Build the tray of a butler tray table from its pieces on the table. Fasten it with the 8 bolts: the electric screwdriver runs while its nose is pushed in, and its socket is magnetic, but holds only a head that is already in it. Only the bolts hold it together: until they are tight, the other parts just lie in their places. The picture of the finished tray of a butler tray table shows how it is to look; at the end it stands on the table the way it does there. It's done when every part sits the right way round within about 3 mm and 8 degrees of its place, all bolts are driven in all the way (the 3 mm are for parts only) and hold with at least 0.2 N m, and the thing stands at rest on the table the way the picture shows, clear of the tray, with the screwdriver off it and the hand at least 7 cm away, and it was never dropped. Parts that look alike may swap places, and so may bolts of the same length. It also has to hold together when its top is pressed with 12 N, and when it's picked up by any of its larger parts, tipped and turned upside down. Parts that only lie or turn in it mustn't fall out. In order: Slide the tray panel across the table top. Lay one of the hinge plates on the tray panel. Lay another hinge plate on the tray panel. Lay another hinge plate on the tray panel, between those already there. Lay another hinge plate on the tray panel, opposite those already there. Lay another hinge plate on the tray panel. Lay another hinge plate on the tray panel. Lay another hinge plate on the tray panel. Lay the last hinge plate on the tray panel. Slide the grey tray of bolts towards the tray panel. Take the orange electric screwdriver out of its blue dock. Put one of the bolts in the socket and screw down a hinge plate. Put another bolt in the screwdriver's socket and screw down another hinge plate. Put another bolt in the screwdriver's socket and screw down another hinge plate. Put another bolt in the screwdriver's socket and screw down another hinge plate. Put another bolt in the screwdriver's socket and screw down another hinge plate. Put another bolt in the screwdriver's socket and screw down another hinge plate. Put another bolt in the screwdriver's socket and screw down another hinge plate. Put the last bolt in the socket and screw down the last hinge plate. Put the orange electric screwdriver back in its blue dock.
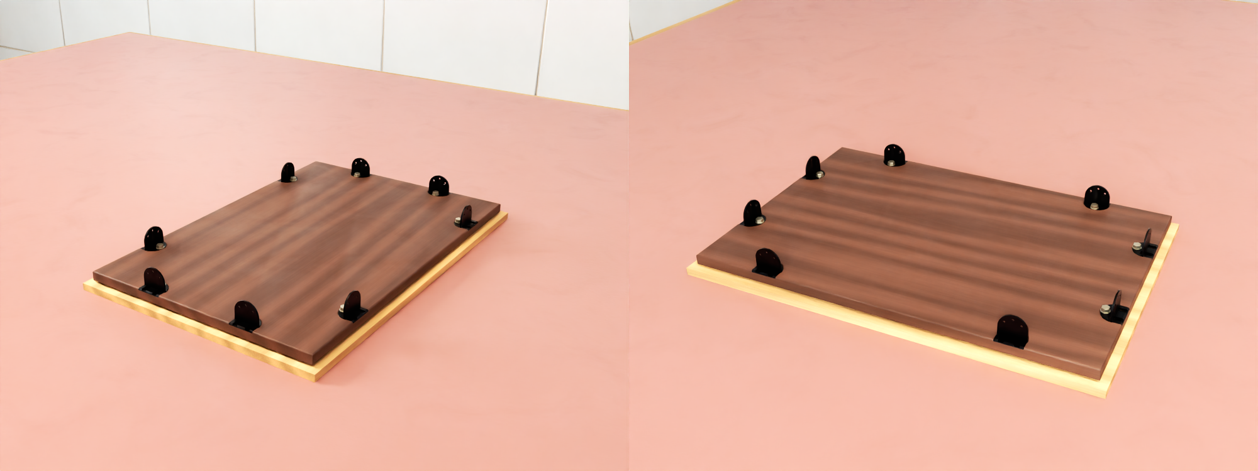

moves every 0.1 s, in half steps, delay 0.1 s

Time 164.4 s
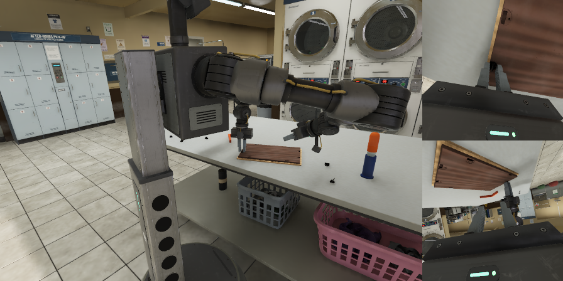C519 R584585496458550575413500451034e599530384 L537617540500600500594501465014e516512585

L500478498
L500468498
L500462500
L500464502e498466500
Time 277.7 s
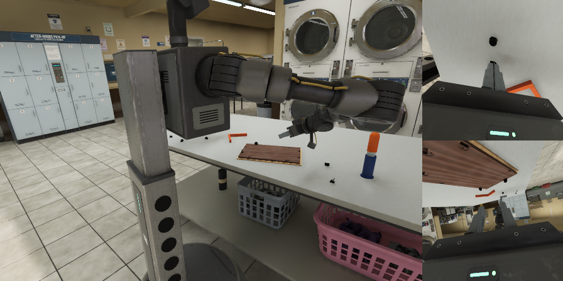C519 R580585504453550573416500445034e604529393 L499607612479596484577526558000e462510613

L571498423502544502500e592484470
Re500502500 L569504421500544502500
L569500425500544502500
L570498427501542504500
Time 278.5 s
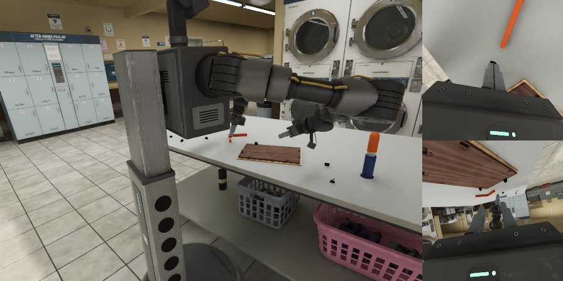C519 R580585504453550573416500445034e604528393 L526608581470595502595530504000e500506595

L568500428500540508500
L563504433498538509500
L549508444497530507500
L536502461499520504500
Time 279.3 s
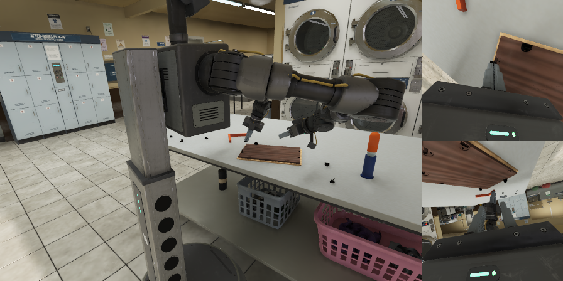C519 R581585504453550573416500445034e604527394 L546608560465593513587537468000e524507567

hold
hold
hold
hold
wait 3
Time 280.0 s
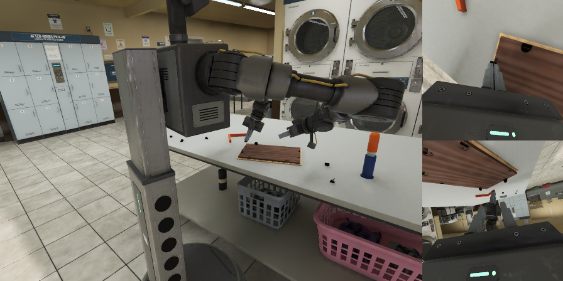C519 R581585504453550573416500445034e604527394 L546608561465593513587537468000e524507567

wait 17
L498504500
L496510501
L496518501498502502500
L498522500
L500522498500500500500
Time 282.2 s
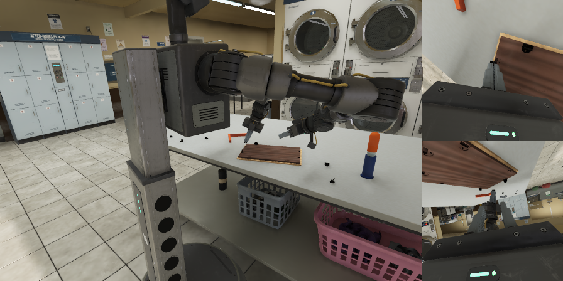C519 R581585504453550573416500445034e604527394 L545610561465593513587538467000e524509567

L500518500
L500518500
L500516500
L500512500
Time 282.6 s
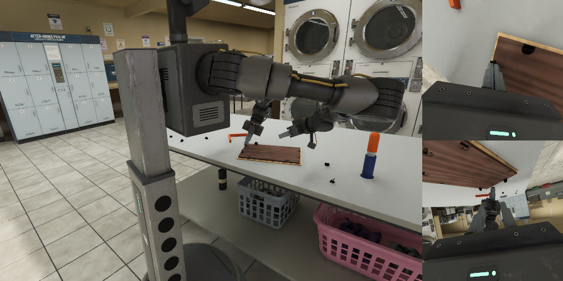C519 R581585504453550573416500445034e604527394 L545614561464593513587538467000e524512566

L500508502
L500504500
L500504500
L498504498
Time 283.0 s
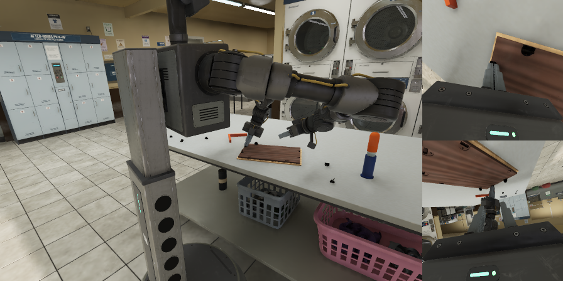C519 R581585504453550573416500445034e604527394 L545616561465593513587538467000e524514566

hold
hold
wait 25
L500502498
L500502498497500497500
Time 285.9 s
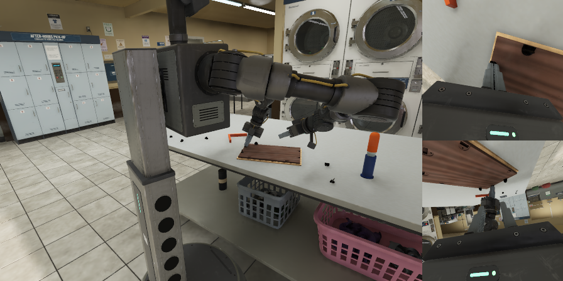C519 R581585504453550573416500445034e604527394 L545616561465593513587538467000e524514566

L502502498496500493500
L500504498495500485500
L500504498491502479500
L498504500488500474500
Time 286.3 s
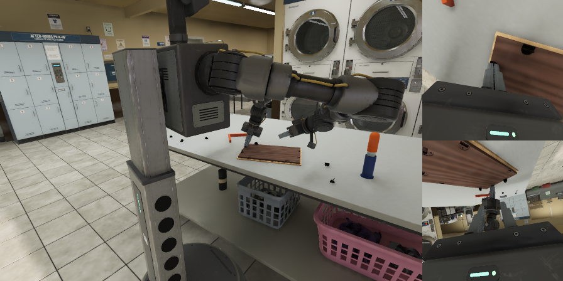C519 R580584504453550573416500445034e604527394 L545616561471595511589531466000e522513570

L498504500487500470500
L498504500488500472500
L498506500490500474500
L498504500491500479500
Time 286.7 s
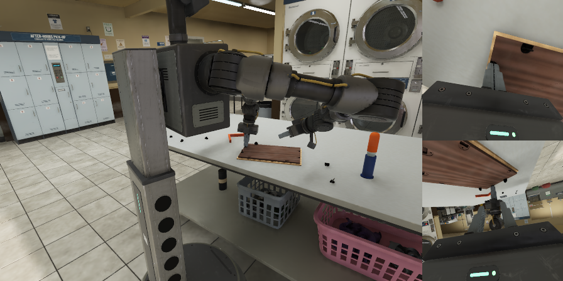C519 R580584504453550573416500445034e604527394 L545617561490599504593510464000e512511583

L500504500493500485500
L500502500496500493500
hold
hold
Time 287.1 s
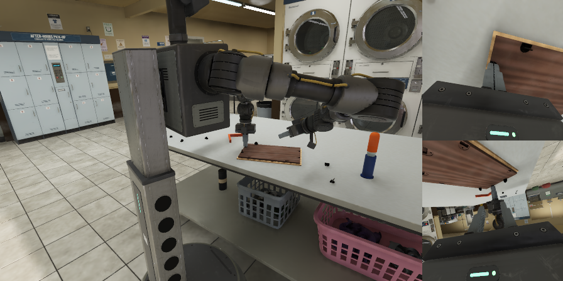C519 R580584504453550573416500445034e604527394 L545617561500600500593500464000e505511590

hold
hold
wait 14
L500502500500500500514
hold
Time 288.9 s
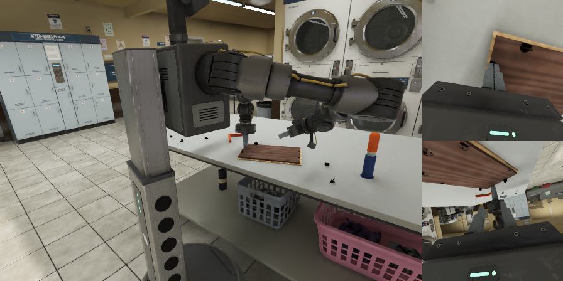C519 R580585504453550573416500445034e604527394 L545617561500600500593500464000e505511590

hold
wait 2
L500496500
L500492500
L500480500
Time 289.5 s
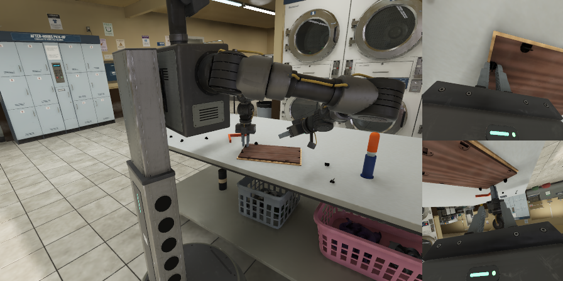C519 R581585504453550573416500445034e604527394 L545617561500600500593500464014e505511590

L500468500
L500462500
L500462500e498468502
Re500500500 L498470500
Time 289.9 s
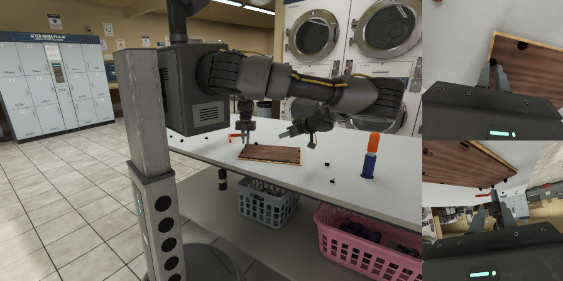C519 R581585504453550573416500445034e604527394 L545612561500600500593500464014e504508591

L498478500
L498492498
L502490500
hold
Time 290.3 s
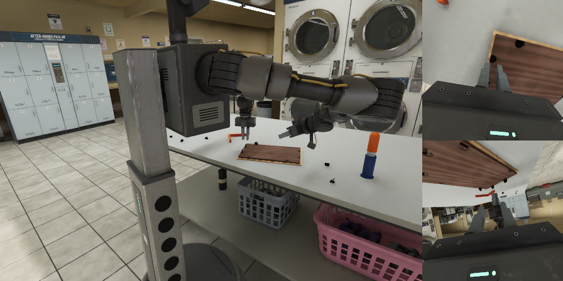C519 R581584504453550573416500445034e604527394 L545607561500600500593500464014e504504591

hold
hold
hold
hold
hold
L500500500
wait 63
R498500502 L498500500 B500500505
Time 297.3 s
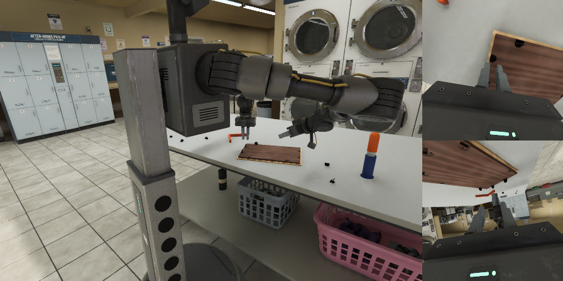C519 R581585504453550573416500445034e604527394 L544607561500600500593500464014e504504591

R494500511500498500500 L490500508500496500500e493492506 B500500518
R485500532500492500500 L470500523500492500500 B500500536
R473498555500486500500 L451500537500488500500 B500500553
R467498563500486500500 L441500540498486500500 B500500561
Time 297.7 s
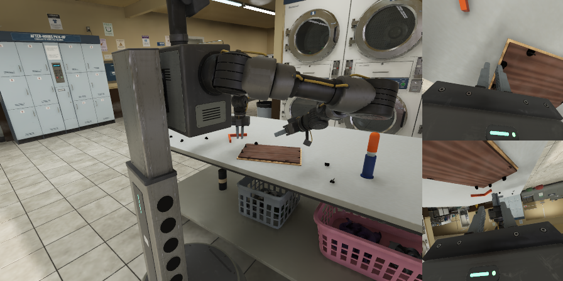C519 R575585515445549568422500437034e607528404 L534607568499600501597501474014e495503595

R470498548500488500500 L449502530498488500500 B500500563
R482498520 L472500512 B500500557
R503498493500500500500 L501496496502500500500 B500500544
R523500472500508500500 L531496485502506500500 B500500526
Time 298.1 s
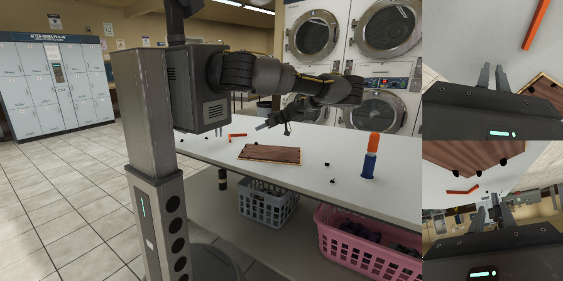C519 R557584542431550552440500420034e612529441 L504607583500600499600500498014e461503602

R540500456500512500500 L557498479500512500500
R545500451500514500500e512492434 L564500476500514502500
R536500459500512500500 L553500478500512502500
R519500475500508500500 L530500487
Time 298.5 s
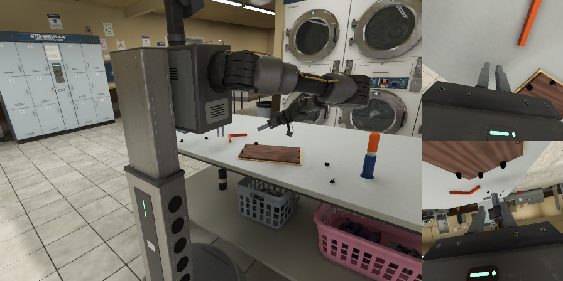C519 R563585535434550556435500424034e615527436 L512607579499600500600501492014e465503598

R504500491 L511500495500502498500
hold
R500500500
L500500500
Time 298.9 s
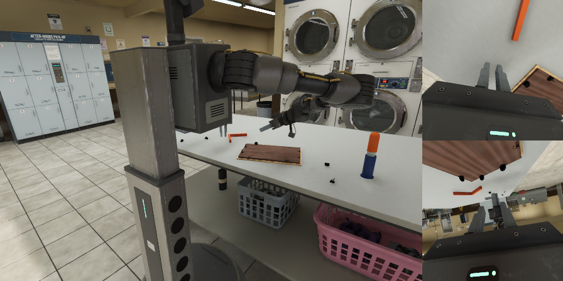C519 R563585534435550557434500425034e615527434 L513607579500600500600500491014e466504597

hold
hold
hold
hold
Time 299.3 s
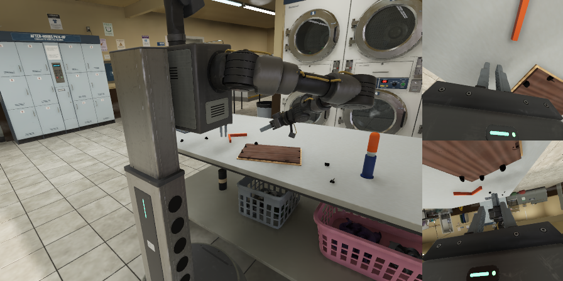C519 R563585534435550557434500425034e615527434 L514607579500600500600500491014e466504597

hold
hold
L500500500500500500520
L497500505500506500500
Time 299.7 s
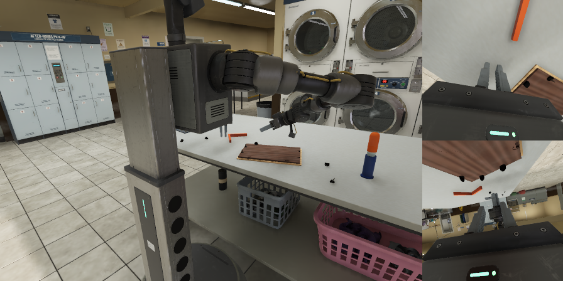C519 R563585534435550557434500425034e615527434 L513607579500600500600500491014e466504598

L492500510500516500500
L485500524500534500500
L477504536500554500500
L472506547500574500500
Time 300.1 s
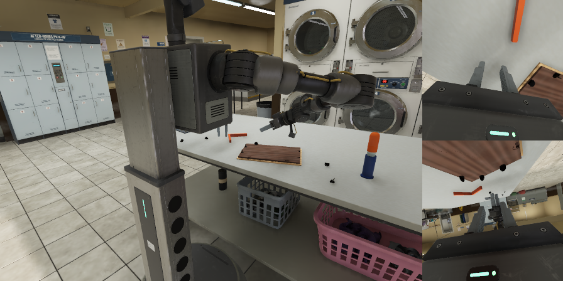C519 R563585534435550557434500425034e615527434 L511607582500600500597500475034e464503598

L465508555500588500500
L462508558500594500500e456498516
Re500500500 L455510557500598500500e447510520
L455510555500596500500
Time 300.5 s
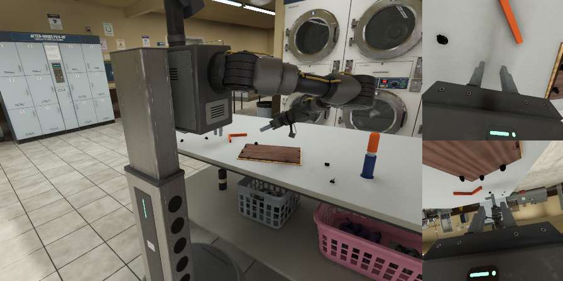C519 R563585534435550557434500425034e615528434 L504609593500600500565500424034e458502601

L455506557500596500500e448510516
Re500502500 L455510555500598500500e448518514
L460506558500598500500e452516513
L460504558500598500500
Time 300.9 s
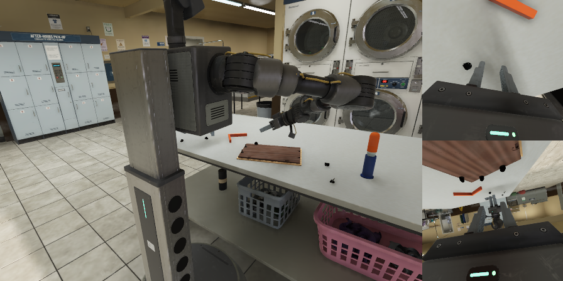C519 R563584534435550557434500425034e616528434 L496610604500600500502500400034e447505604

L453510555500598500500e459508507
L456506553500592500500e457514508
L465504547500582500500
L478500538500564500500
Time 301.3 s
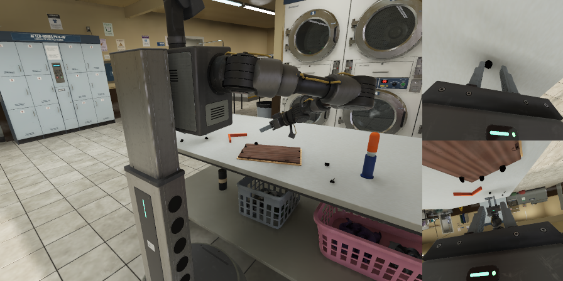C519 R563584534435550557434500425034e616528434 L487612617500600500436500423034e438506606

L481504525500544500500
L490500512500524500500
L495500507
hold
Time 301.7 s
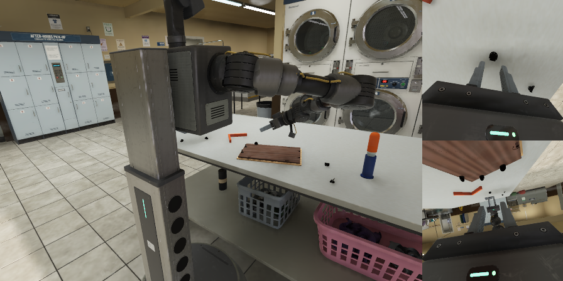C519 R563585534435550557434500425034e616528434 L484612620500600500421500438034e437505606

hold
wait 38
L500502500
L500508500
L500518500
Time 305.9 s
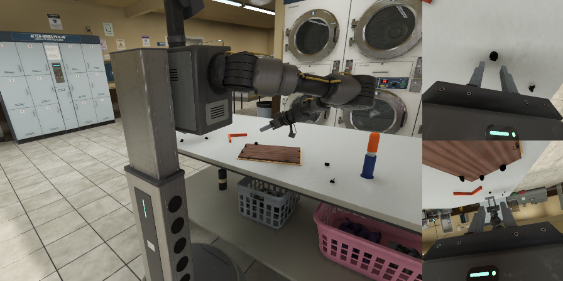C519 R563585534435550557434500425034e615528434 L484612620500600500421500438034e437505606

L498528500
L498534500
L498534500502498500500
L498530500
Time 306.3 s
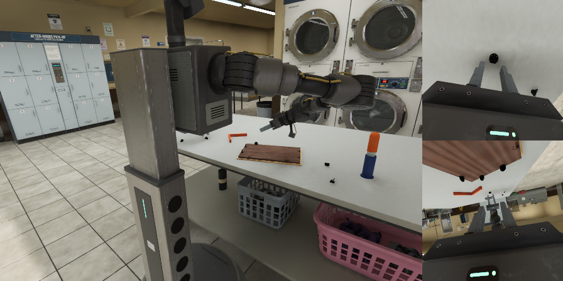C519 R563585534435550557434500425034e615528434 L484617620500600500421500438034e438509606

L500520500
L502510502
L502504500
hold
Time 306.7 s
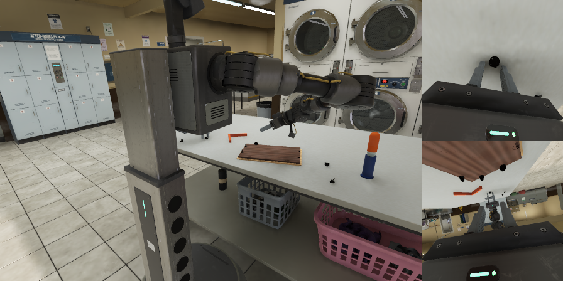C519 R563585534435550557434500425034e616528434 L484622621500600501422500438034e439512606

L500500498500500500466
hold
hold
hold
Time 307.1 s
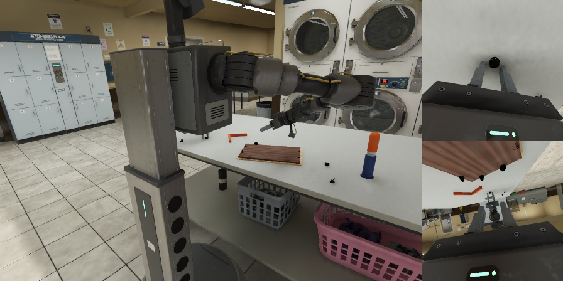C519 R563585534435550557434500425034e615528434 L484622621500600501422500438025e439512606

hold
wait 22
R500500500502498498480 L500496500
R498500502505496495500 L500488500
R495502505510492490500 L502478498498500498500
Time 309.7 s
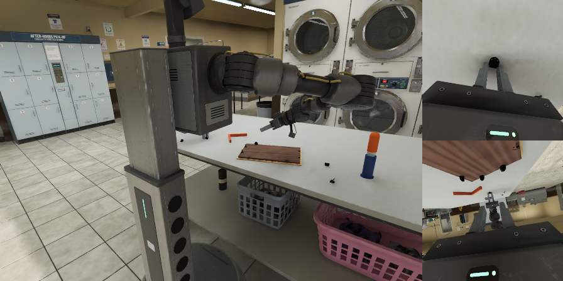C519 R563585534435550557435501424022e616528434 L484622621500600501422500438020e439512606

R492502508516484480500 L507466492497500497500
R486504511525478472500 L515458482494498493500
R483504514531472466500 L529456463489498488500
R480504513535468462500 L545462445484496483500
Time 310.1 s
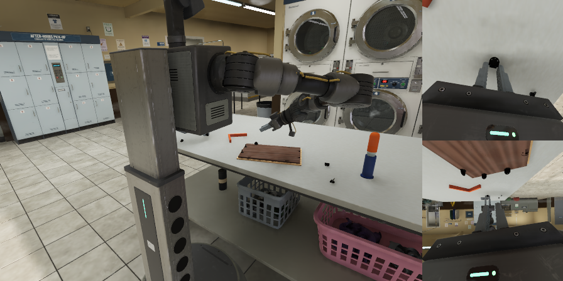C519 R561585536436552556446521419014e615527437 L486615618503600498422501437020e437508606

R481504515536466459500 L562472429479494478500
R480506513534466460500 L572480419476494475500
R481506515534464460500e499480531 L578484415474494473500
R481504515534464460500 L578486417474494473500
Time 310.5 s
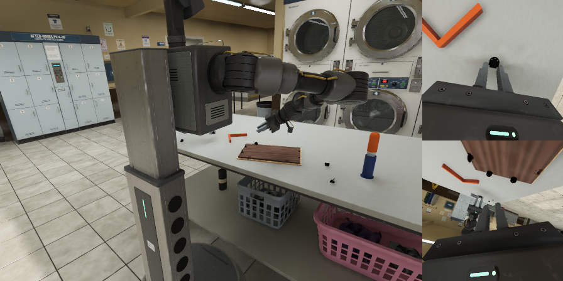C519 R558586539438556555476553418014e615525442 L499609603519597484425504434020e433508606

R481504515534462460500 L577486413471494472500e498528498
R483504516535462462500 L576482409473494471500
R483506518535462462500 L576482407473494471500
R481510515531464464500 L574488410472494474500
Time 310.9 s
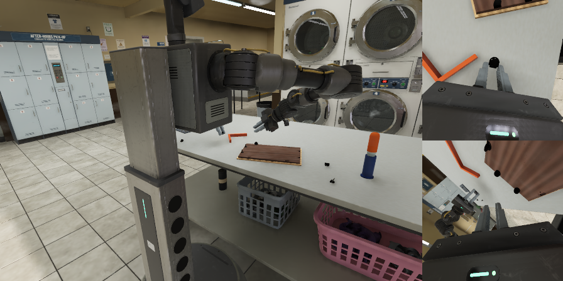C519 R554587542440560552514573433014e614521449 L514606586537587468429505430020e433513606

R483506514528466467500 L577488411471496472500
R486504511525470472500 L579488413471496472500
R491502506518478480500 L579482413471494472500
R494500501510488488500 L576478416472494474500
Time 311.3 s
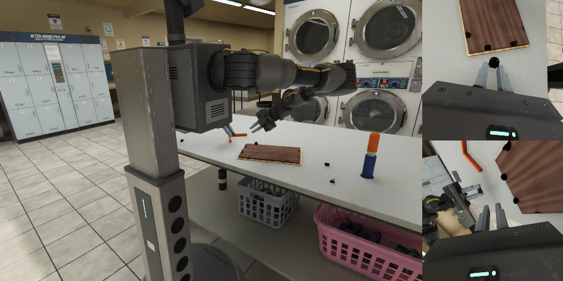C519 R551589545442563551544577454014e613519455 L529603568553571454432503427020e435524605

R498500500 L568480419474496477500
R500500500502498498500 L557486432477498480500e526546486
R500500500 L541490452484498485500
L526492472490498492500
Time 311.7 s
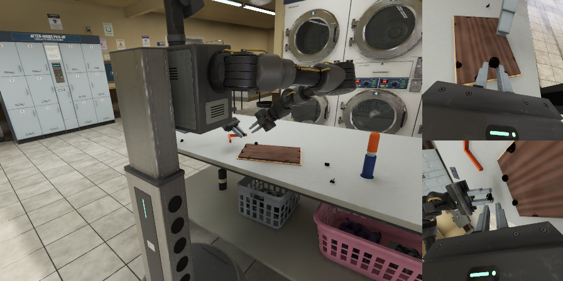C519 R550589545442564550549576458014e612519456 L542600553563554444434501425020e440534602

L513492487
hold
L498502498500500498500
hold
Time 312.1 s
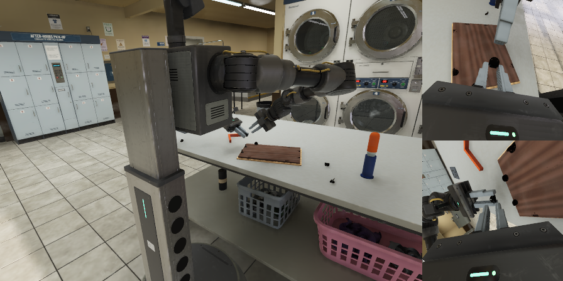C519 R550589545442564550549577458014e613519456 L545599550565551443434500425020e442537601

hold
hold
L500500500
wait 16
R498502502
R495508505
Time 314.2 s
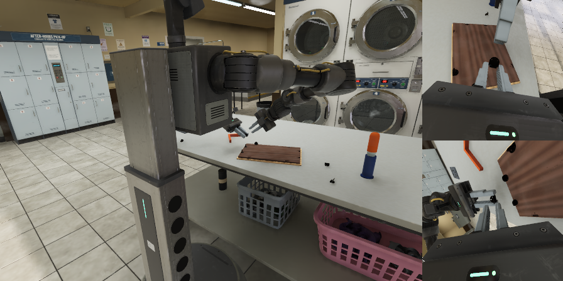C519 R550589545442564550548577458014e612519456 L545599551565550443434500425020e442537601

R490516508
R484522512
R481524515
R481524515
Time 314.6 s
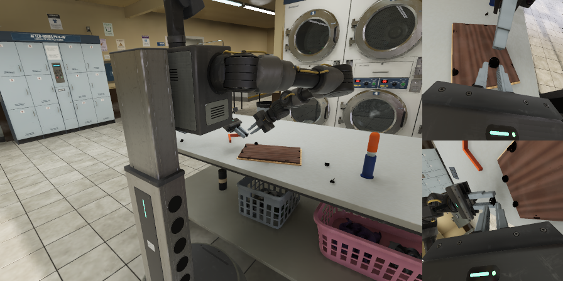C519 R548591547442564550548577458014e611521458 L545599551565550443434500425020e442537601

R484518512
R491510506
R497504503
hold
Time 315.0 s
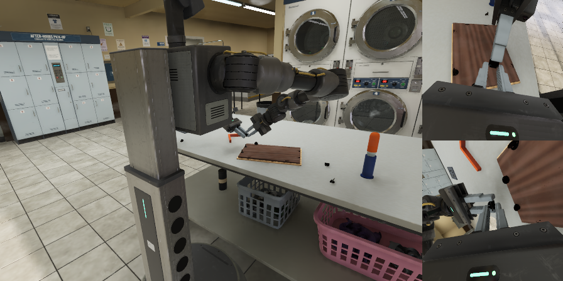C519 R545595549442564550548576458014e610524462 L544599551565550443434500425020e442537601

hold
R500498500500500500486
hold
hold
hold
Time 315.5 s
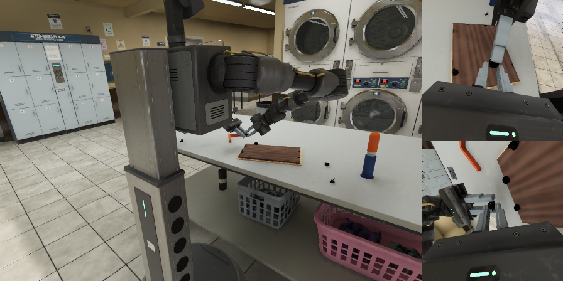C519 R545595549442564550548577458013e610524462 L545599551565550443434500425020e442537601

hold
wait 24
L500498500500500500515
L500498500500500500514
hold
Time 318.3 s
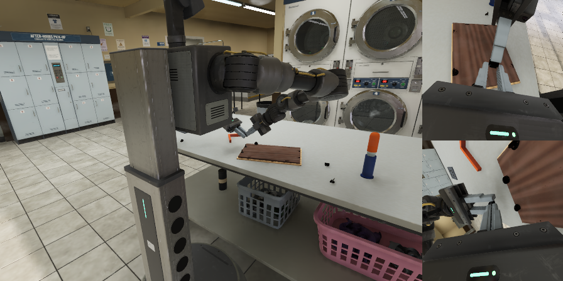C519 R545595549442564550548577458000e610524462 L545599550565550443434500425020e442537601

hold
L498500500
hold
L498500500
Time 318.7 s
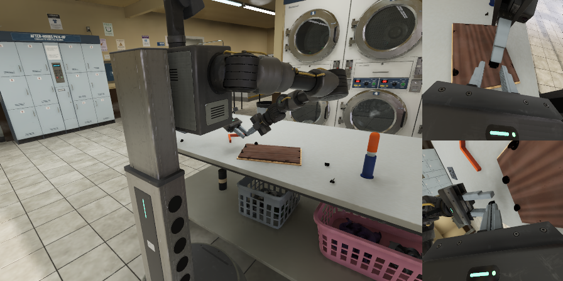C519 R545595549442564550548577458000e610524462 L545599551565550443434500425034e442537601

R505494497 L495496503
R512490491500500498500 L486492511
R529490481496500493500e510470488 L474484520500498502500
R541496472492498483500 L461478527499496506500
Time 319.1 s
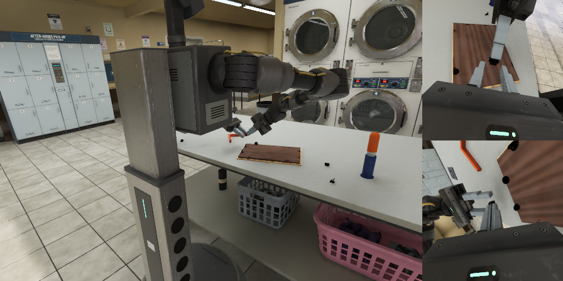C519 R546594548443565550549576458000e610523461 L543598552565550443434500425034e440536601

R559504460488494472500 L447480538497492513500
R569512452481492461500 L434490545497488521500
R583520449477490454500 L421504552495480532500
R587526450475490450500 L412512556495474540500
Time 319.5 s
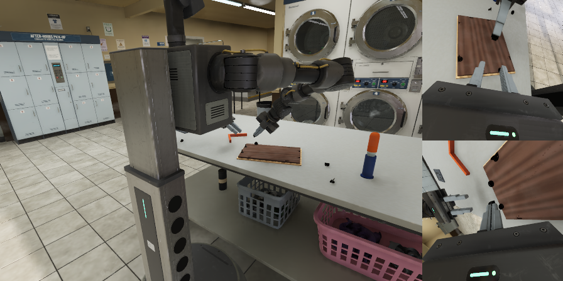C519 R557595541454578543562563454000e612513459 L533595559564555446439494421034e431531604

R593532449472488447500e482438541 L404518558493468544500
R592530451470488447500 L406518556495466544500
R595526450468486448500 L406518556495464544500
R593524449466486448500e474484549 L410518557497462542500
